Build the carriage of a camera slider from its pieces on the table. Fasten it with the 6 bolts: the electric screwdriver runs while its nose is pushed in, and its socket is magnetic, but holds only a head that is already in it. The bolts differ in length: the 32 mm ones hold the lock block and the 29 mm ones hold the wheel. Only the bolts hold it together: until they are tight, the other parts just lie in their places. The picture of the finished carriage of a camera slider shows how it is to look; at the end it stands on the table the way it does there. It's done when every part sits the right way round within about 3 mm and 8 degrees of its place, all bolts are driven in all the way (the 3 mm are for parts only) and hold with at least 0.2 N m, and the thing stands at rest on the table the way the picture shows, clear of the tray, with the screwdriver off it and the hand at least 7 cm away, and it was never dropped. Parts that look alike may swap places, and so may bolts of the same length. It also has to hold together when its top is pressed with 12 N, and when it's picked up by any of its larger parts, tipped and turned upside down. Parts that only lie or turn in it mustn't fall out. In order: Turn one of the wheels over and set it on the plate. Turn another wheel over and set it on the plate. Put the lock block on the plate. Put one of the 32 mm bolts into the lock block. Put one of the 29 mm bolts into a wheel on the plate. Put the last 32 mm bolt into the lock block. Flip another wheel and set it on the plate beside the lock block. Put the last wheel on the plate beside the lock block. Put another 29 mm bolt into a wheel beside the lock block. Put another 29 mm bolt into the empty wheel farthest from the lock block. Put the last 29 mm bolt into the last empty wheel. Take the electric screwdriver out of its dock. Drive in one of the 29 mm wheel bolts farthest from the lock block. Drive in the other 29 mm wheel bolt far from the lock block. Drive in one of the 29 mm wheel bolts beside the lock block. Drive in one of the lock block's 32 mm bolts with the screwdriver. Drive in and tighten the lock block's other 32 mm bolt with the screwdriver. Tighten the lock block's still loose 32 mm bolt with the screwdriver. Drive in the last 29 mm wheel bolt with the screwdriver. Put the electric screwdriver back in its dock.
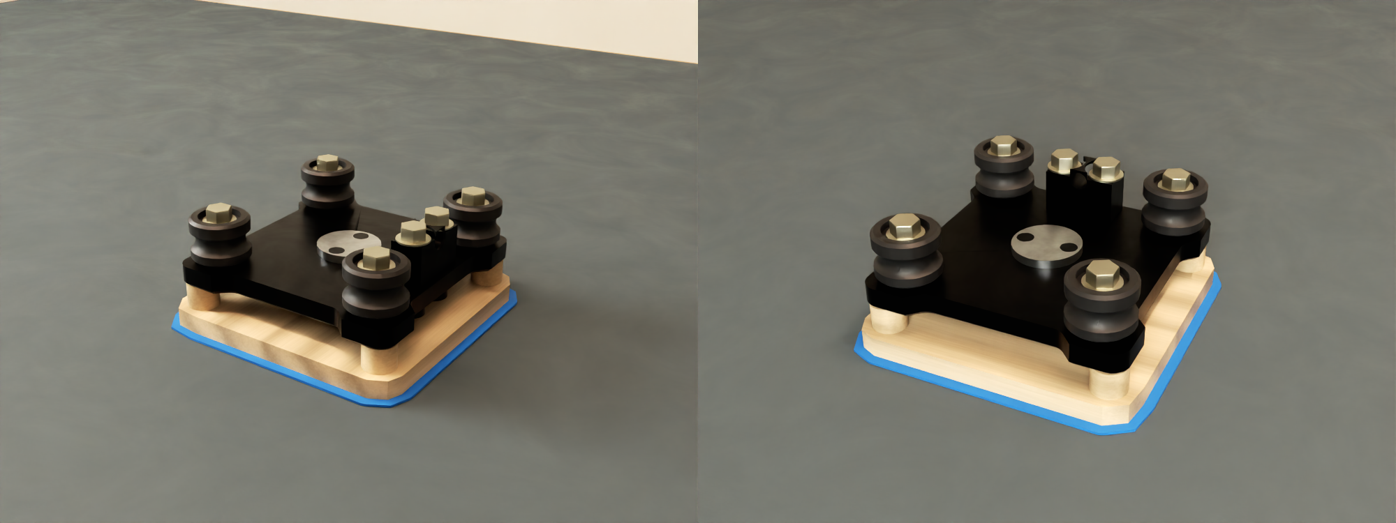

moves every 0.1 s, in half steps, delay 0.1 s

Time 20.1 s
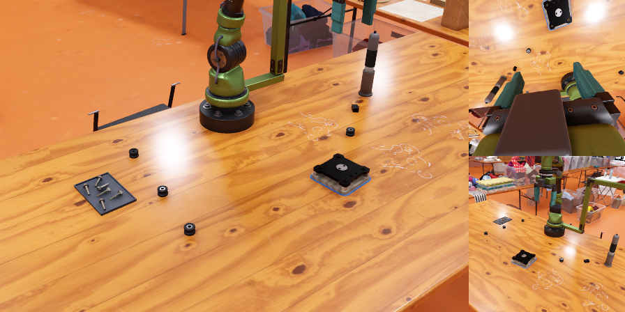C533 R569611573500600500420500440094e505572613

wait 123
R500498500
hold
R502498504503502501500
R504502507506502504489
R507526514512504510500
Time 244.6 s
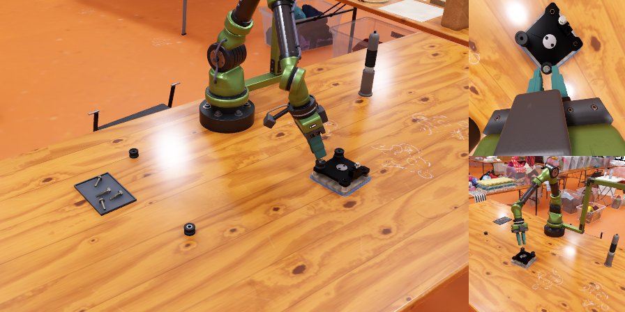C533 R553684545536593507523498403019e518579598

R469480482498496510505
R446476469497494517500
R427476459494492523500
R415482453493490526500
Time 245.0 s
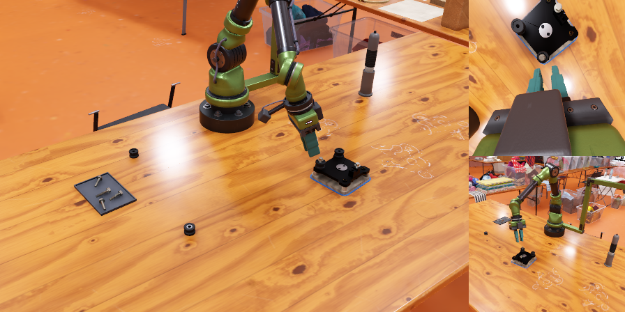C533 R544680540527596505527498404023e516578598

R411488453491490527500
R403492455491490527500e505506488
R400494459491490527500
R400496463490488528500
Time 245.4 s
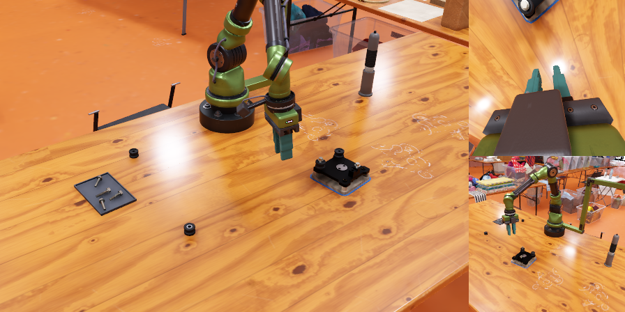C533 R520677529504600500536498407024e516579595

R398500467490490528500
R397502470490490528500
R399504473489490526504
R398504476489490526500
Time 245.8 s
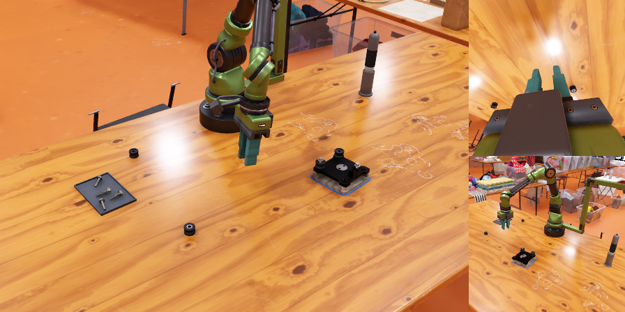C533 R498677522484598491543499410024e515580593

R395506480486490525500e503506489
R395508484486490525500
R399508487488490524505
R397510492488490524500
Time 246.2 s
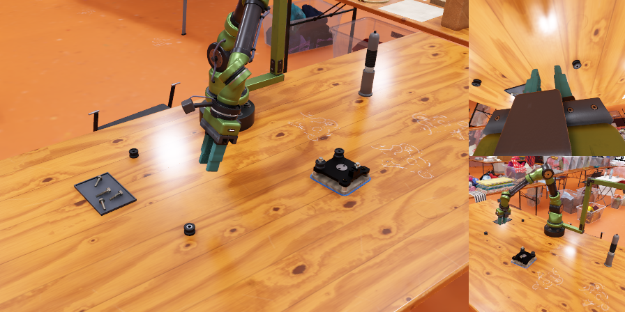C533 R478679518469593481550499413030e515581590

R396514495485492523497
R398516498485492523500
R397518501485490523500
R395520506484490522507
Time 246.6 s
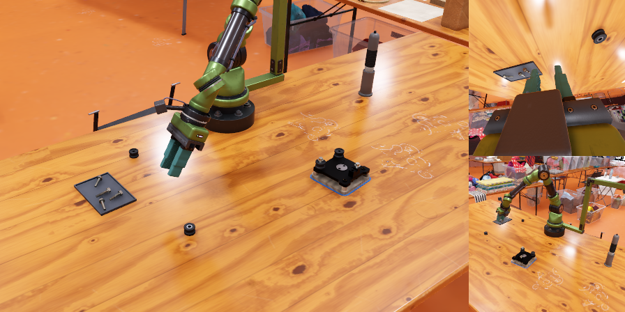C533 R452682517453582468557500418026e513584584

R398522512484492522500
R403526516484492522500
R409528520483492520500
R418532520485492519500e465542441
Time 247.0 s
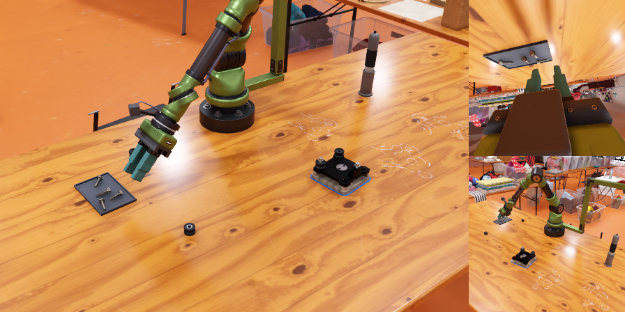C533 R432687520445571457561500421026e508590573

R429534516488494515500
R453530513492496511500
R477524507
R490514503496498502500
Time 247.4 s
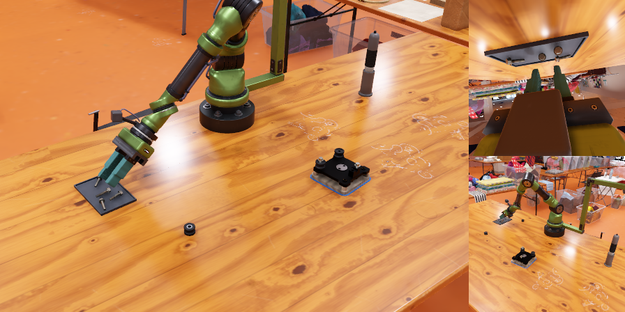C533 R420694523440562449565500424026e502598563

R497506499
hold
hold
hold
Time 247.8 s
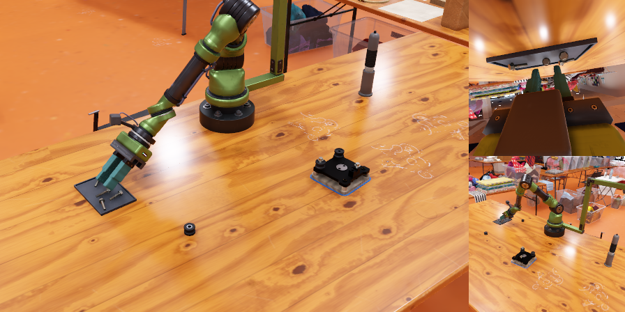C533 R419695523440561448565500424026e501599562

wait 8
R500500500500500500497
R500502500502502499500
R503504501502506499500
R503506501
R502506499500502500500
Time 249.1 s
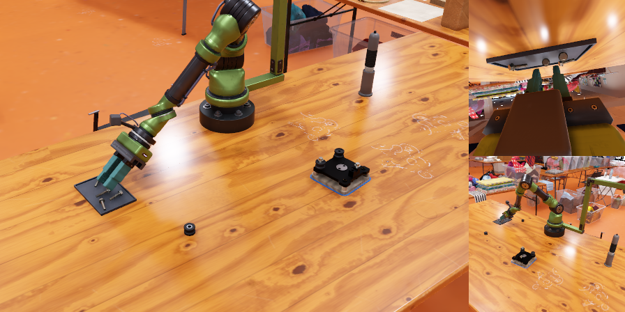C533 R419696523439562450563500423023e502600562

R502508499
R500510500
R500512500
R500512500
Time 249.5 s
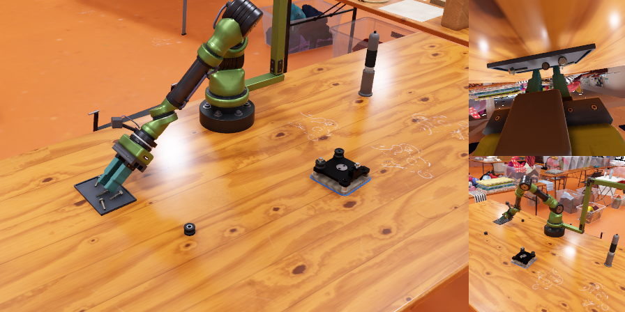C533 R419698523439562450563500422023e503602560

R500512500
R500512500
R500508500
R500500500500500500500
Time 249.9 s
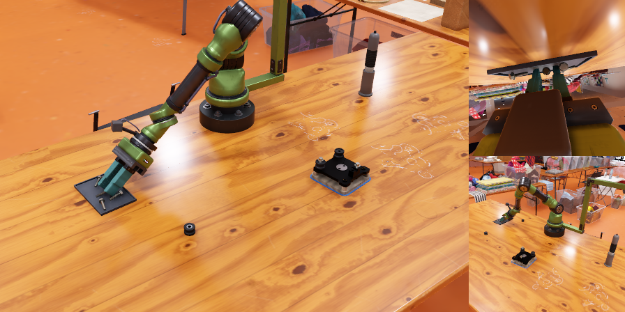C533 R419699523439561450563500422024e503603559

hold
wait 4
R500500500500500500476
hold
hold
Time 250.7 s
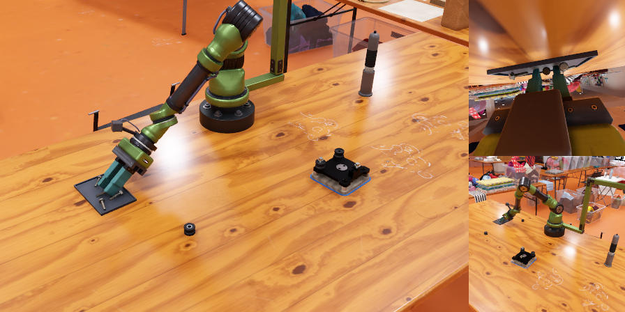C533 R419699523439561450563500422018e503603559

hold
hold
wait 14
R500498500
R504490498
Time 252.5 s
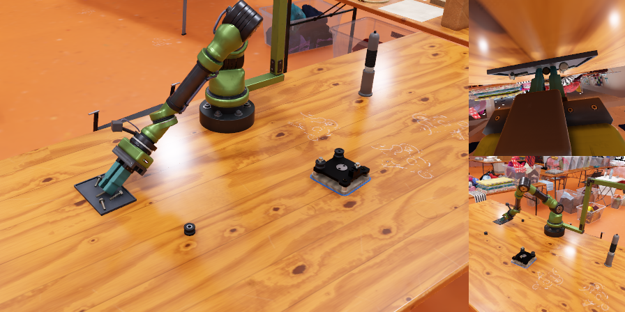C533 R419699523439561450563500422013e503603559

R510478497501500497500
R525470492505502493500
R545464482509502491500
R563462474511504486500
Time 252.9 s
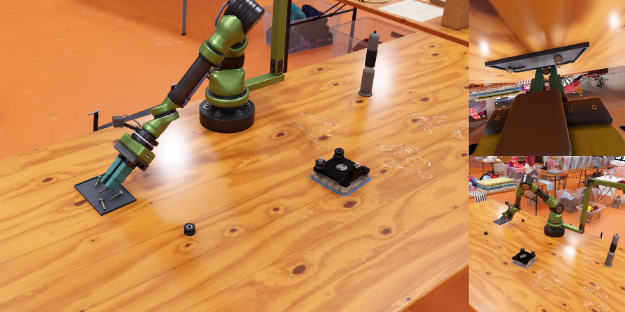C533 R423694522441565452562500422013e506596566

R581466470515506481500
R589468468517506480500
R594472472516506478500
R596476478516506478500
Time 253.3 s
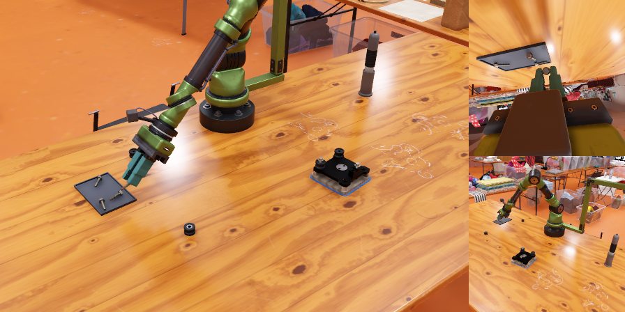C533 R441687515449577462559500420013e510587578

R600478480516504478500
R601480482516506478500e506488521
R600482485515506477500
R600486489515506477500
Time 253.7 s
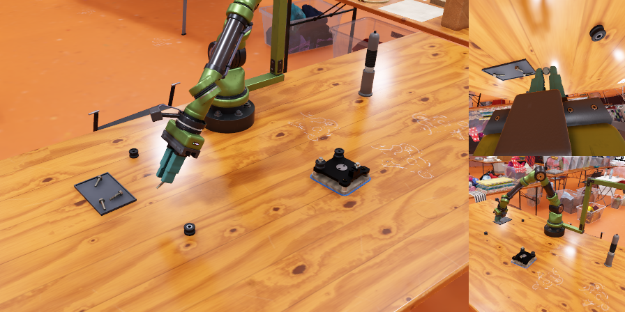C533 R463682511461588474556500417013e512584583

R602488493516506478500e511502503
R602488497516506478500
R602490502515506477500
R605490507514504475500
